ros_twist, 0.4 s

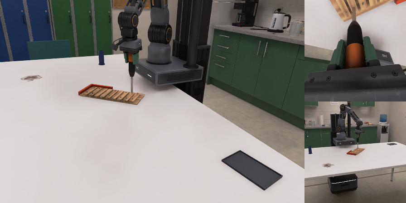R 312 185 191, -12 -8 -99, 56 -83 0, 33. Base. Camera 726 1208 469, -42 -81 -41, -89 45 3

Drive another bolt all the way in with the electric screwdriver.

twist: {linear: {x: 0.001, y: -0.001, z: -0.010}, angular: {x: 0.00, y: 0.00, z: 0.00}}
gripper: {position: 0.000}
cmd_vel: {linear: {x: 0.000, y: 0.000}, angular: {z: 0.000}}
